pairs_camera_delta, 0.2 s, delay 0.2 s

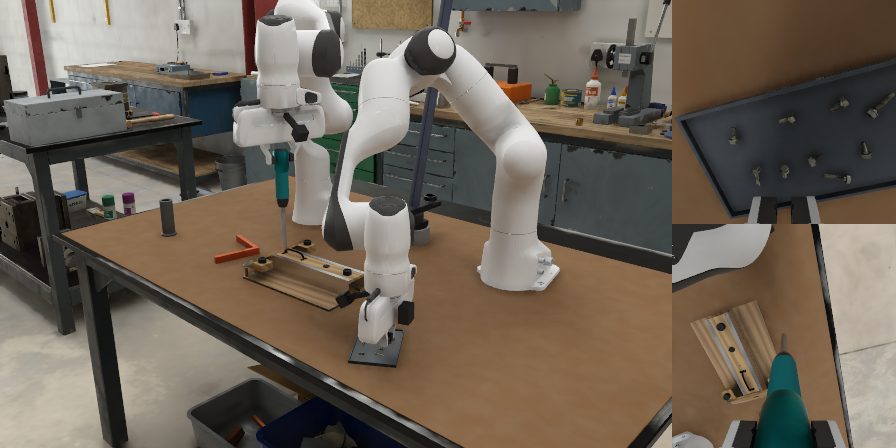R -117 -143 1409, 1 95 32, -86 17 -48, 35. L 102 228 1329, 2 95 32, 45 -30 84, 9. Camera 686, -1 -95 -33

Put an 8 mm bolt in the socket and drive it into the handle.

R: position x=+0 y=-1 z=+0 grip=-34 | L: position x=+1 y=+7 z=+2 rotation rx=+0.0 ry=-0.9 rz=-0.3 grip=+1
